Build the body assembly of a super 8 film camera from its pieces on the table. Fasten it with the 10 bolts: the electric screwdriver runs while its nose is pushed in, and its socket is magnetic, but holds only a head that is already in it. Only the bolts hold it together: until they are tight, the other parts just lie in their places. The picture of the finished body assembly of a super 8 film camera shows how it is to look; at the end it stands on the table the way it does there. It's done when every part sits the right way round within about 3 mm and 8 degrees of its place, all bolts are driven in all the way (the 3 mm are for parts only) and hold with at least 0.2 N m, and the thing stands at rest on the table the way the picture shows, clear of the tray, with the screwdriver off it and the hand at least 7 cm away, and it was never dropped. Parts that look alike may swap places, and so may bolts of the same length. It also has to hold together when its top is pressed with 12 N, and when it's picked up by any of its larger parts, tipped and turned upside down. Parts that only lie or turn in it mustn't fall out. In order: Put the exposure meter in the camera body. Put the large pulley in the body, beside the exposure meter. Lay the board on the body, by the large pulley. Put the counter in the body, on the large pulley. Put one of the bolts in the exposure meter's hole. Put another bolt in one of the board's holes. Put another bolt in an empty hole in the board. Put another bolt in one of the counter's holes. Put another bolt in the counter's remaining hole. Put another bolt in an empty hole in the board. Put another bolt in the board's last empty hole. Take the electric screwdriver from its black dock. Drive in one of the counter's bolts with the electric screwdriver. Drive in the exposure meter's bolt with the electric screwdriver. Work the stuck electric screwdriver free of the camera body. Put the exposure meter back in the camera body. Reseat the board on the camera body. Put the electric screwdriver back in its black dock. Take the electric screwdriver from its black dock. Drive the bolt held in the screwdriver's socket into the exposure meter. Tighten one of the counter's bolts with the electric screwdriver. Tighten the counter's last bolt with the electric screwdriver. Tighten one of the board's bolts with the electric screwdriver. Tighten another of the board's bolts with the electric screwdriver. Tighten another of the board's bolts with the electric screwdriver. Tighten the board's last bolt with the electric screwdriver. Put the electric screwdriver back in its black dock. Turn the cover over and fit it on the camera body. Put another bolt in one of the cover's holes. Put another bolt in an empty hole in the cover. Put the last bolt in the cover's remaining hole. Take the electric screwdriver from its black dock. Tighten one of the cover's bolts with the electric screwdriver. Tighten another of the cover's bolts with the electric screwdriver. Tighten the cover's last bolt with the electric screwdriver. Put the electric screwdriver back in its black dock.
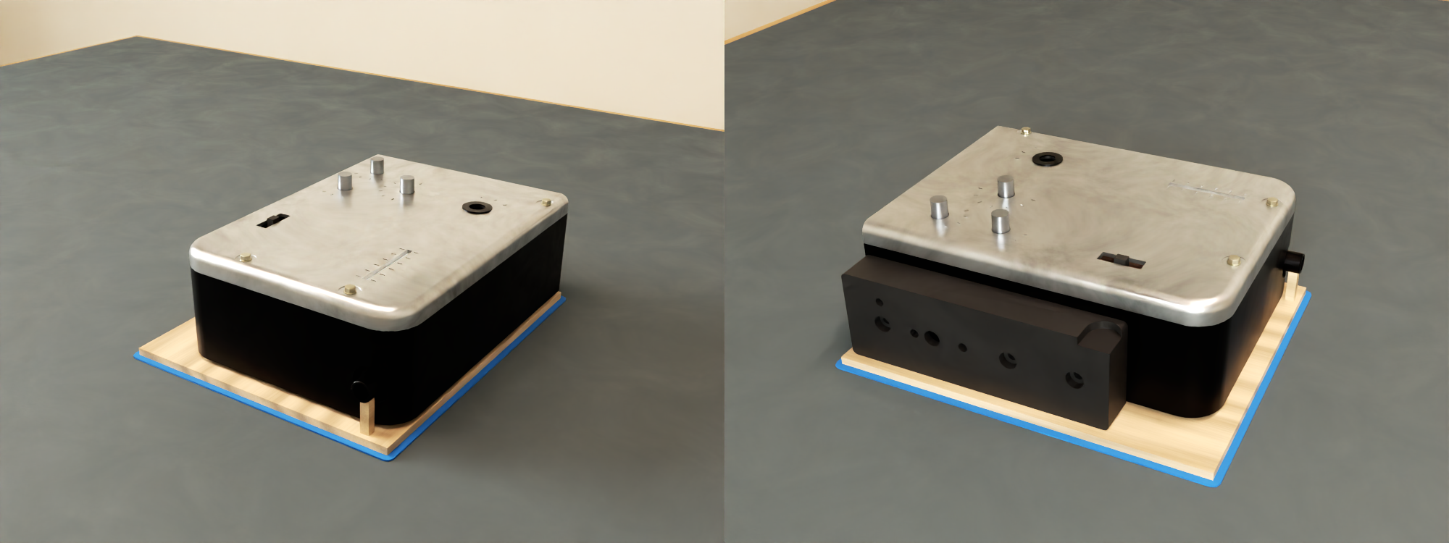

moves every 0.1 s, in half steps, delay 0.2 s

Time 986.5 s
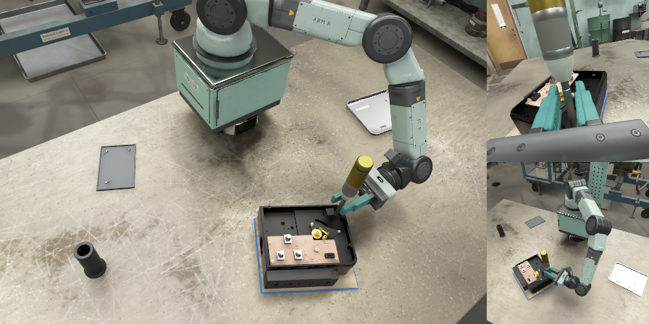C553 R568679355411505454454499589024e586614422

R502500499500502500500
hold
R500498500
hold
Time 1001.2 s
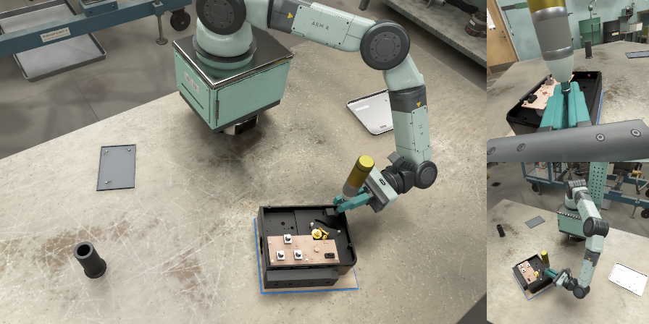C553 R568679355410504458458498591010e586615421

hold
hold
hold
hold
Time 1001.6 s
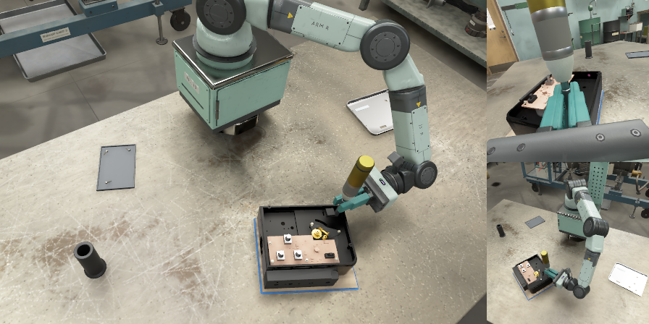C553 R568679355410504458458498591010e586615421

hold
hold
hold
hold
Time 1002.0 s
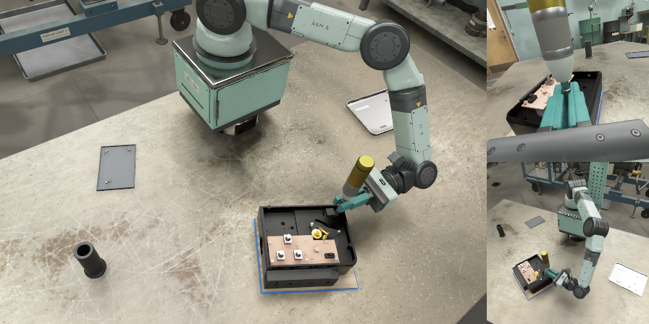C553 R568679355410504458458498591010e586615421

hold
hold
hold
hold
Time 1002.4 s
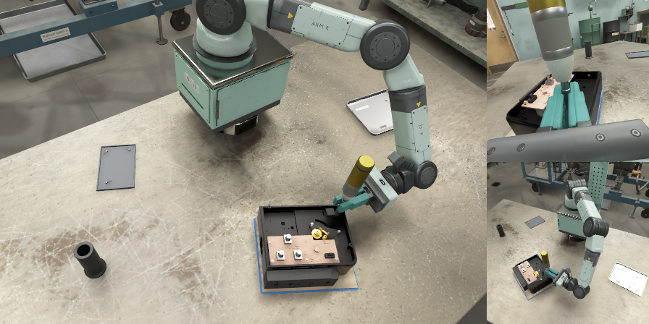C553 R568679355410504458458498591010e586615421

hold
hold
hold
hold
